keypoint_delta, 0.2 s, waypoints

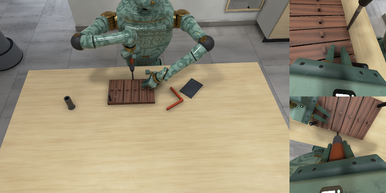R -98 1000 967, 0 100 0, -85 0 -52, 34. L -21 1148 914, -65 73 22, 32 0 95, 20. Base. Camera 1190, -1 82 58, 100 1 0

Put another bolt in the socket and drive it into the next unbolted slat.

R501488499469501483527501519 L501503499502501504499501496 B500500500
